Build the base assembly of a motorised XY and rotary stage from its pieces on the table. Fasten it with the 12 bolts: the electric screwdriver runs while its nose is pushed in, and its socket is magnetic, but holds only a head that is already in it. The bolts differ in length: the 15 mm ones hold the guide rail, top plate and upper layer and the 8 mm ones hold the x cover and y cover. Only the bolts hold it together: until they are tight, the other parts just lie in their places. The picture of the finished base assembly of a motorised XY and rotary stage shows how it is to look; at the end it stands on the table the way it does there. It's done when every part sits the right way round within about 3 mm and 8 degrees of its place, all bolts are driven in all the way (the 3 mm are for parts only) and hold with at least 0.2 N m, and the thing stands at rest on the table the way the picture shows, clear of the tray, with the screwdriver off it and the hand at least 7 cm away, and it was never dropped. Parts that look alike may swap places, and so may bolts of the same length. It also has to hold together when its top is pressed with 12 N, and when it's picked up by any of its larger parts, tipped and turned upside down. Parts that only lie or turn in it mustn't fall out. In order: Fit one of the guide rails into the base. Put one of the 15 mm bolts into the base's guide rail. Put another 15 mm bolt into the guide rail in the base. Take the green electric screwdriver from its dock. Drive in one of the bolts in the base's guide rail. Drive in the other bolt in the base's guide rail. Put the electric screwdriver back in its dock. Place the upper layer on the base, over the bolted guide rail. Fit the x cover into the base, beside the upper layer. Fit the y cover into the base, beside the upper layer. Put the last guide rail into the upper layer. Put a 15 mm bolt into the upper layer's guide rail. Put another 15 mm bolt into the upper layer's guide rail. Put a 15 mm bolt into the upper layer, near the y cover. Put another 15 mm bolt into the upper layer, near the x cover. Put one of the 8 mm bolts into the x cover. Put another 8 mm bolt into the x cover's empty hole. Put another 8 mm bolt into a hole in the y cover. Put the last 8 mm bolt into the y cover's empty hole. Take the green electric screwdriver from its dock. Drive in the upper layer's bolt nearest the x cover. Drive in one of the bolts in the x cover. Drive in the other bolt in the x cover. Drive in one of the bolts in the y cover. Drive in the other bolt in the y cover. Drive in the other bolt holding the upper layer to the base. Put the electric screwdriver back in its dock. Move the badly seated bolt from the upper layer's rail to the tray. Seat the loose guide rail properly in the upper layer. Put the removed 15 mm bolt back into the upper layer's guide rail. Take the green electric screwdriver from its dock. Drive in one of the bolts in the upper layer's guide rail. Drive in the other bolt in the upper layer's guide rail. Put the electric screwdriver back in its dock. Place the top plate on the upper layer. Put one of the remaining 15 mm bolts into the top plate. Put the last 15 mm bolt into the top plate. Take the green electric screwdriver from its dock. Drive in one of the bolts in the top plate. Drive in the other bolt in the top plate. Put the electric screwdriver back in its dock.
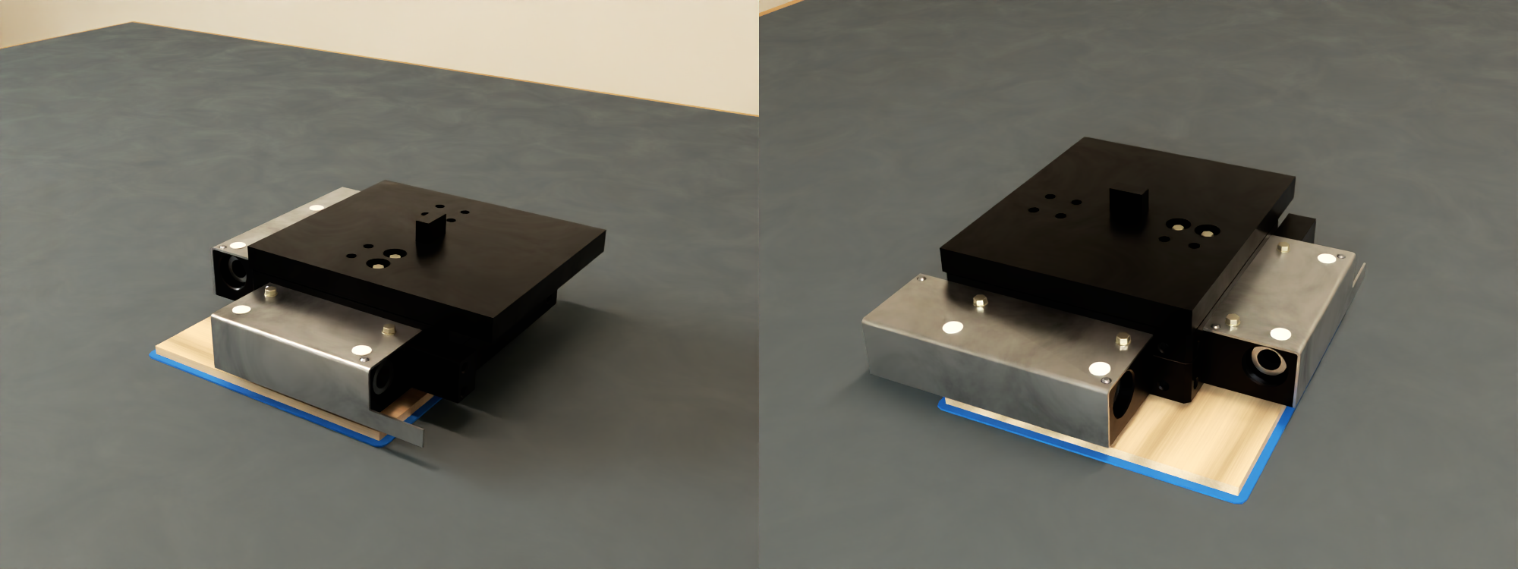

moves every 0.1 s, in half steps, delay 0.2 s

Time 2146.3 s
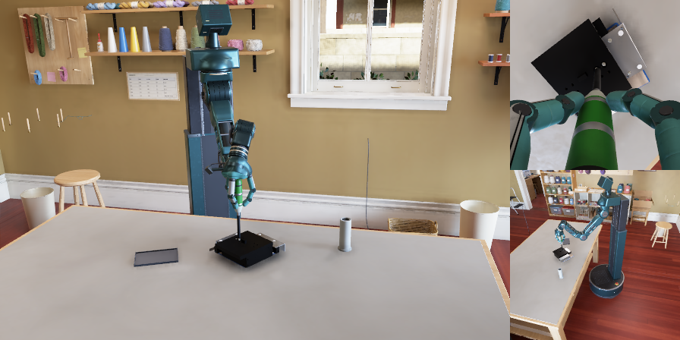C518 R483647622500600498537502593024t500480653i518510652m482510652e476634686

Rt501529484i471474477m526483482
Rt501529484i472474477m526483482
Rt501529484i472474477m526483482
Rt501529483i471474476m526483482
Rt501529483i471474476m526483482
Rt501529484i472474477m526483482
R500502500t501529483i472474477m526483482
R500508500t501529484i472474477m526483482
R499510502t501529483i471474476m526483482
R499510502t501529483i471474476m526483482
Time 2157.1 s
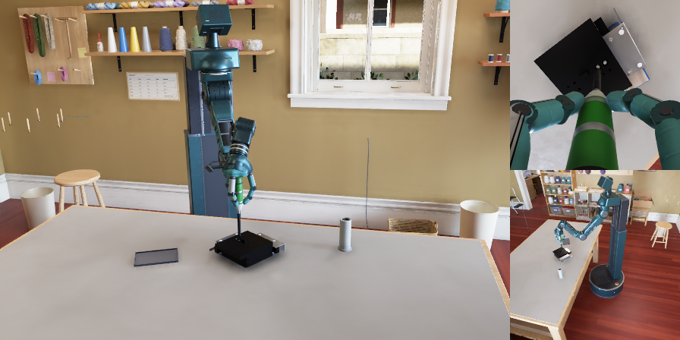C518 R483645622500600498537502593024t500480652i518511652m482510652e477633685

Rt502528484i473473478m525484483
Rt502528484i473473478m525484483
Rt502528484i473473478m525484483
Rt502528484i473473478m525484483
Rt502528484i473473478m525484483
Rt502528484i473473478m525484483
Rt502528484i473473478m525484483
Rt502528484i473473478m525484483
Rt502528484i473473478m525484483
Rt502528484i473473478m525484483
Rt502528484i473473478m525484483
Rt502528484i473473478m525484483
Rt502528484i473473478m525484483
Rt502528484i473473478m525484483
Rt502528484i473473478m525484483
Rt502528484i473473478m525484483
Rt502528484i473473478m525484483
Rt502528484i473473478m525484483
Rt502528484i473473478m525484483
Rt502528484i473473478m525484483
Rt502528484i473473478m525484483
Rt502528484i473473478m525484483
Rt502528484i473473478m525484483
Rt502528484i473473478m525484483
Rt502528484i473473478m525484483
Rt502528484i473473478m525484483
Rt502528484i473473478m525484483
Rt502528484i473473478m525484483
Rt502528484i473473478m525484483
Rt502528484i473473478m525484483
Rt502528484i473473478m525484483
Rt502528484i473473478m525484483
Rt502528484i473473478m525484483
Rt502528484i473473478m525484483
Rt502528484i473473478m525484483
Rt502528484i473473478m525484483
Rt502528484i473473478m525484483
Rt502528484i473473478m525484483
Rt502528484i473473478m525484483
Rt502528484i473473478m525484483
Rt502528484i473473478m525484483
Rt502528484i473473478m525484483
Rt502528484i473473478m525484483
Rt502528484i473473478m525484483
Rt502528484i473473477m525484483
Rt502528484i473473477m525484483
Rt502528484i473473478m525484483
Rt502528484i473473478m525484483
Rt502528484i473473478m525484483
Rt502528484i473473477m525484483
Rt502528484i473473477m525484483
R502498501t502528484i473473478m525484483
R518494502500496500500t502528484i473473478m525484483
R541490504500490500500t502528484i473473478m525484483
R570484505500482500500t502528484i473473477m525484483
R592482509498476499500t502528484i473473477m525484483
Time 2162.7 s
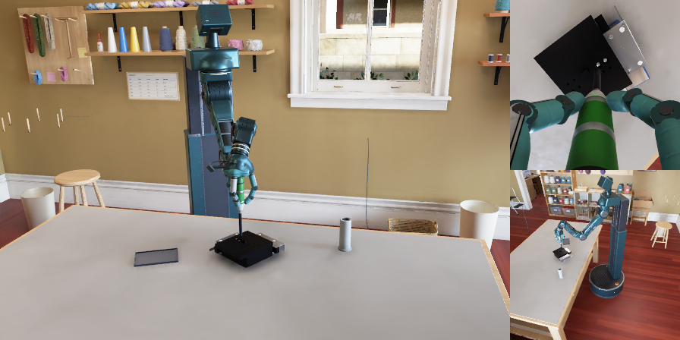C518 R485645622500600498536502593024t500480652i518511652m482510652e477633685

R606478512499472497500t502528484i473473478m524484483
R610480513501470498500t502528484i473473478m524484483
R611480511501470498500t502528484i473473477m525484483
R609480511498472499500t502528484i473473477m525484483
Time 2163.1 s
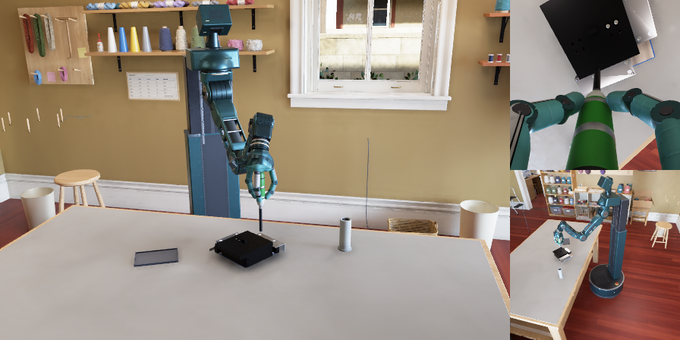C518 R504642624501600498519502598024t500480652i518511652m482510652e486630685

R609478511498472499500t502528484i473473477m525484483
R608476512499472497500t502528484i473473477m525484483
R609476510499470497500t502528484i473473477m525484483
R607476510499472497500t502528484i473473477m525484483
